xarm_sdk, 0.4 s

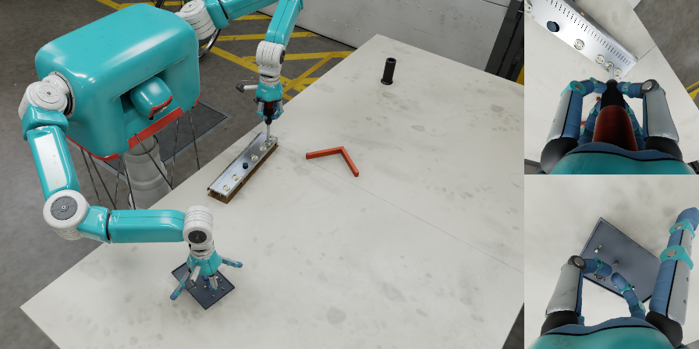R 556 -253 21, 6 -2 -100, -94 34 -7, 4, tips 0 -9 112, 94 0 110, 0 8 111, -93 0 111. L 351 257 157, -2 0 -100, -100 0 2, 22, tips 0 19 121, 18 0 120, 0 -17 120, -18 0 121. Base. Camera 1098 -713 1091, -45 56 -70, 78 63 0
right.set_servo_cartesian([556.2, -253.2, 20.8, -176.1, 0.0, -110.1])
right.set_gripper_position(26)
right.move_thumb(0.0, -8.7, 111.5)
right.move_index(94.2, 0.0, 110.4)
right.move_middle(0.0, 8.5, 111.1)
right.move_ring(-93.1, 0.0, 111.3)
left.set_servo_cartesian([350.8, 256.8, 157.4, 179.1, 0.3, -90.1])
left.set_gripper_position(149)
left.move_thumb(0.0, 18.7, 120.7)
left.move_index(17.8, 0.0, 120.3)
left.move_middle(0.0, -16.8, 120.1)
left.move_ring(-18.0, 0.0, 120.7)
base.move(0.0, 0.0, 0.0)

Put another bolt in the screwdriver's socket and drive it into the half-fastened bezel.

right.set_servo_cartesian([556.5, -253.1, 20.7, -176.1, 0.0, -110.1])
right.set_gripper_position(27)
right.move_thumb(0.0, -8.6, 111.6)
right.move_index(96.6, 0.0, 108.0)
right.move_middle(0.0, 8.4, 111.2)
right.move_ring(-96.0, 0.0, 108.5)
left.set_servo_cartesian([350.8, 257.4, 154.4, 179.0, 0.2, -90.1])
left.set_gripper_position(50)
left.move_thumb(0.0, -1.9, 107.8)
left.move_index(-12.1, 5.0, 98.9)
left.move_middle(3.0, 9.2, 103.1)
left.move_ring(11.0, 5.0, 100.8)
base.move(-0.2, 0.0, 0.0)
